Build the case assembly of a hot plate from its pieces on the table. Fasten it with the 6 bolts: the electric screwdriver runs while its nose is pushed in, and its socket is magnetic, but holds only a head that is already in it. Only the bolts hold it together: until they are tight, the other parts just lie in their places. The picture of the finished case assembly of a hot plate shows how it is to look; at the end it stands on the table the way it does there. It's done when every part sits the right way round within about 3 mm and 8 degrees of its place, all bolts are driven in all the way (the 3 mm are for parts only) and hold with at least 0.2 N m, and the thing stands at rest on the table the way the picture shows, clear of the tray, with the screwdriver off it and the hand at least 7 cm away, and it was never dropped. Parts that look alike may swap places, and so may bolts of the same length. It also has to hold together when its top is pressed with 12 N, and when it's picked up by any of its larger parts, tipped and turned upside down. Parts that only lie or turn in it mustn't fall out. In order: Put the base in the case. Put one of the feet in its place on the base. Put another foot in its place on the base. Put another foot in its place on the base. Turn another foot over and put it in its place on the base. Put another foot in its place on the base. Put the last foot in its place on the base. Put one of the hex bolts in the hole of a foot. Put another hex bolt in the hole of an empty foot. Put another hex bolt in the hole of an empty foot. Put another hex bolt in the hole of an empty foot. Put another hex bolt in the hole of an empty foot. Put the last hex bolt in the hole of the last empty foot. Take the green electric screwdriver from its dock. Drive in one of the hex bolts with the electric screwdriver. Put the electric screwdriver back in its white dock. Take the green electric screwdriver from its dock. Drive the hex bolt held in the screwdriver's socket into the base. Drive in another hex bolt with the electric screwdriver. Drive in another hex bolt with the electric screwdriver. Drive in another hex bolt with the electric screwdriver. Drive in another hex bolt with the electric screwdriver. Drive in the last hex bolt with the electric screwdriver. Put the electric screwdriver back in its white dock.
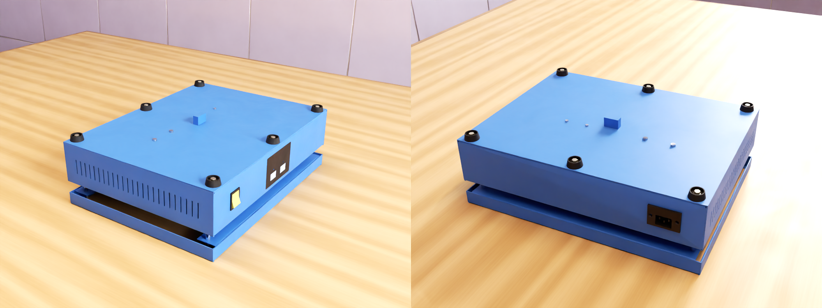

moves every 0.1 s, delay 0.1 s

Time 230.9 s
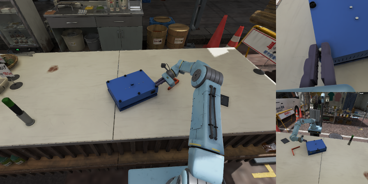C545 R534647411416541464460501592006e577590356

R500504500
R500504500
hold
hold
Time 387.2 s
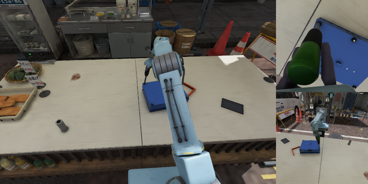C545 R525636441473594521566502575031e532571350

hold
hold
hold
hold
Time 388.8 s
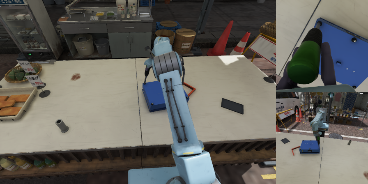C545 R525636441473594522566502575031e532571350

hold
hold
hold
hold
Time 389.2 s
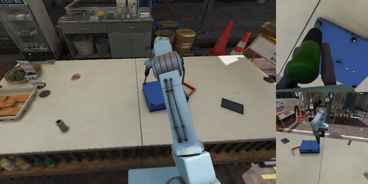C545 R526636441474594522566501575031e532571350

R504497499
R504496499
hold
hold
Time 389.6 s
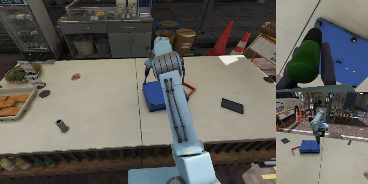C545 R525636441474594522566501575031e532571350

hold
hold
hold
R504497499
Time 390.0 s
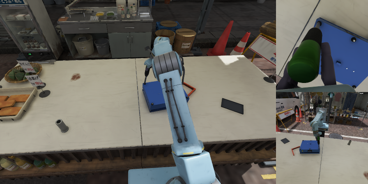C545 R526636441474594522566501575031e532570350

R504496499
hold
hold
hold
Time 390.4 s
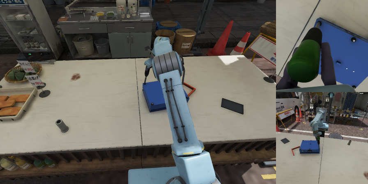C545 R526636441474594522566501575031e532570350

hold
hold
hold
hold
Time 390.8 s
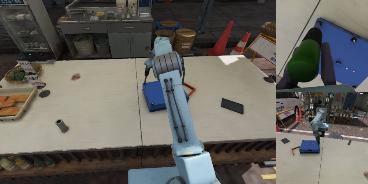C545 R526636441474594522566501575031e532571350

hold
hold
hold
hold
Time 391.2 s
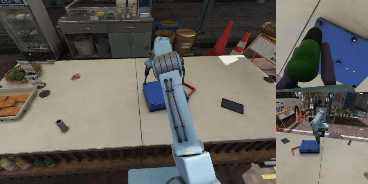C545 R526636441474594521566501575030e532571350

hold
hold
hold
hold
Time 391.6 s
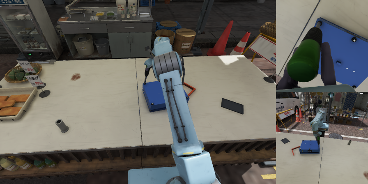C545 R526636441474594521566501575030e532571350

hold
hold
hold
hold
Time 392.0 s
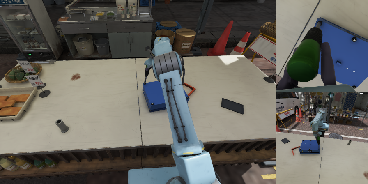C545 R526636441473594522566502575030e532571350

hold
hold
hold
hold
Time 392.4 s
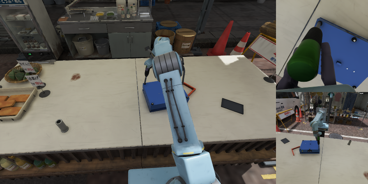C545 R526637441474594522566501575030e532571350

hold
hold
hold
hold
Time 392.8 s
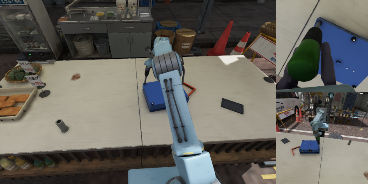C545 R526637441474594522566501575030e532571350

hold
hold
hold
hold
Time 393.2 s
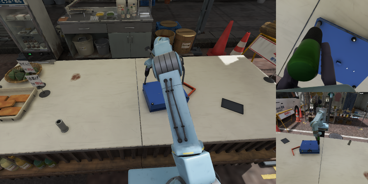C545 R526637441474594522566501575030e532571350

hold
hold
hold
hold
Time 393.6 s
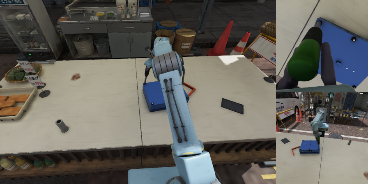C545 R526637441474594522566501575030e532571350

hold
hold
hold
hold
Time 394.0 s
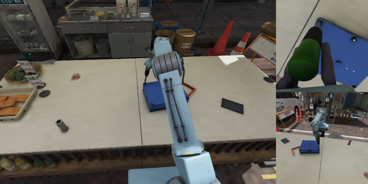C545 R526637441474594522566501575030e532571350

hold
hold
hold
R503495499
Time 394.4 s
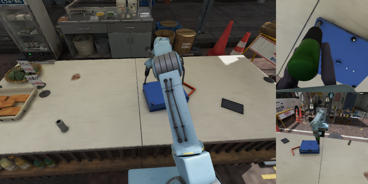C545 R526637441474594522566500575030e532570350

R503494499
hold
hold
hold
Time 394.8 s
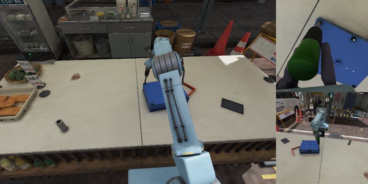C545 R526637441475594522566500575030e532570350

hold
hold
R502494499
hold
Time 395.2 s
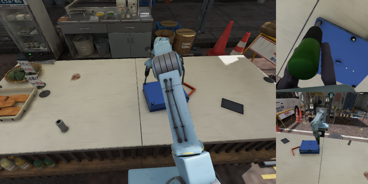C545 R526637441475594522566500575030e532570350

hold
hold
hold
hold
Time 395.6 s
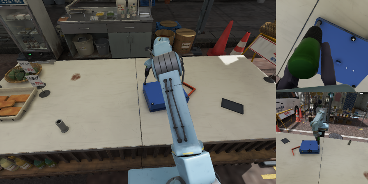C545 R526637441475594522566500575030e532570350

hold
hold
hold
hold
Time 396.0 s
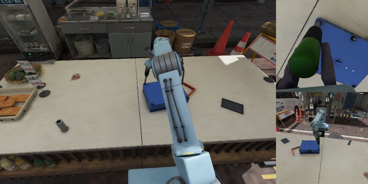C545 R526637441475594522566500575030e532571350

hold
hold
hold
hold
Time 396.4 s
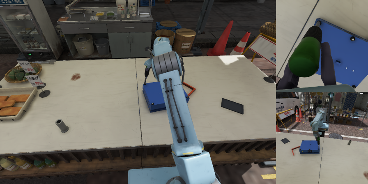C545 R526637441475594522566500575030e532570350

hold
hold
hold
R502494500
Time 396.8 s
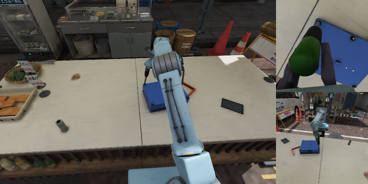C545 R526637441475594523566500575030e532570350

R500496501499500498500
R499497502498500497500
R498497502498500497500
R499498502498500497500
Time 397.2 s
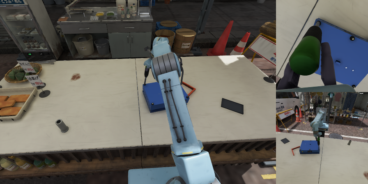C545 R525637442477595521566500575030e531573352

R498500503498500497500
R498501504498500497500
R498502503498500496500
R498503503
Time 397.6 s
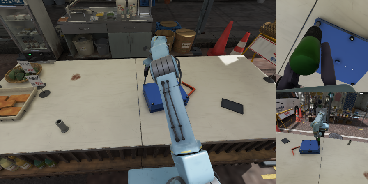C545 R524637444479596518566500575030e531578354

R497504503499501496500
R497505503498501496500
R496504503498500496500
R497505503499500496500
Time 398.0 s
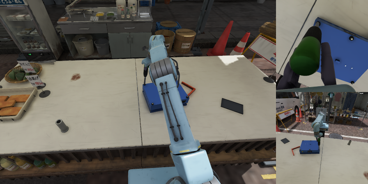C545 R523637445482597516567500574031e530581355

R497504503499500496500
R497504503
R497504503
hold
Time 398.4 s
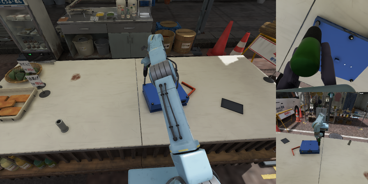C545 R522638445484598515566500575031e530584356

hold
hold
hold
hold
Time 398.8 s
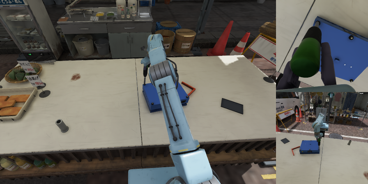C545 R522637445484598515567499575031e530584356

hold
hold
hold
hold
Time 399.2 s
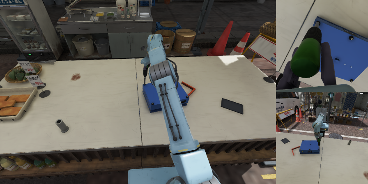C545 R522637445484598515566499575031e530584356

hold
hold
hold
hold
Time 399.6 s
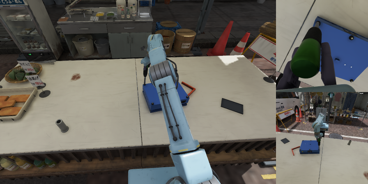C545 R522637445484598515566500575031e530584356

hold
hold
hold
hold
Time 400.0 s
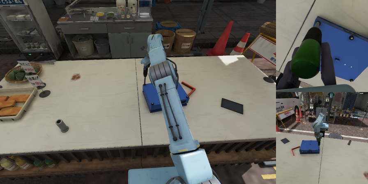C545 R522637445484598515566500575031e530584356

hold
hold
R499504503
hold
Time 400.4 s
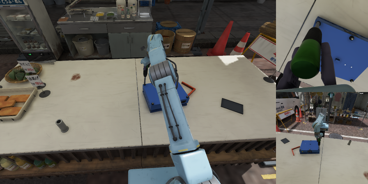C545 R522637445484598515566500575031e530584357

hold
hold
hold
hold
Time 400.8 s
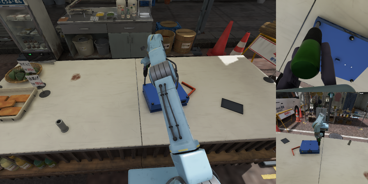C545 R522637445484598515566500575031e530584357

hold
hold
hold
hold
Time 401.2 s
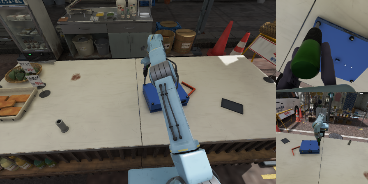C545 R522637445484598515566500575031e530584357

hold
hold
hold
hold
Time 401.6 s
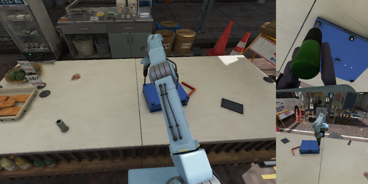C545 R522637445484598515567500575031e530584357

hold
hold
hold
hold
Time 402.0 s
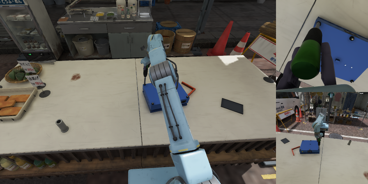C545 R522637445483598514566500575031e530584357

hold
hold
hold
hold
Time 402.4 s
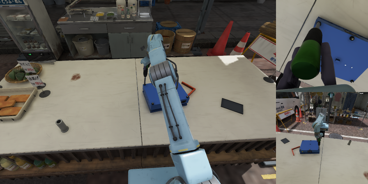C545 R522637445483598514566500575031e530584357

hold
R500505503
R500504503
hold
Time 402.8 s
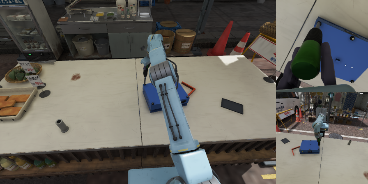C545 R522638445483598514566501575031e531585357

R500504503
hold
hold
hold
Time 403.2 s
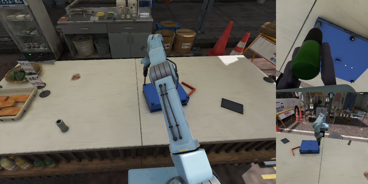C545 R522638445483598514566501575031e531584357

hold
hold
hold
hold
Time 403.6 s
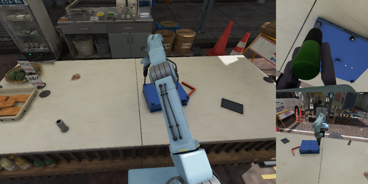C545 R522638445483598514566501575031e531584357

hold
hold
hold
hold
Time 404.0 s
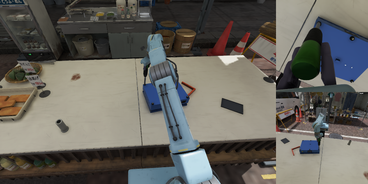C545 R522638445483598514566500575031e531584357

hold
hold
hold
hold
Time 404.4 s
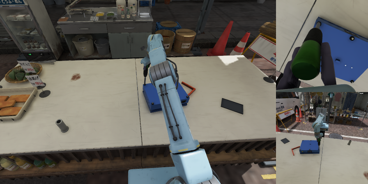C545 R522638445483598514566500575031e531584357

hold
hold
hold
hold
